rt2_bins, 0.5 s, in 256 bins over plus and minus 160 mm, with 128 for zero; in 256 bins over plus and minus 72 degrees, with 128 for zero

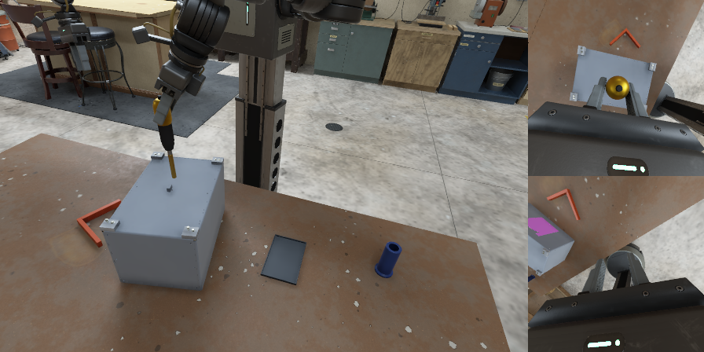R 469 -332 358, 11 21 -97, -19 -96 -23, 39. L 643 197 401, 19 -42 -89, -91 -42 0, 34. Base. Camera 1058 660 678, -72 -38 -58, -50 87 5

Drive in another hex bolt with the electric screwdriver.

0 128 128 128 128 128 128 164 171 195 114 126 128 151 255 128 128 128
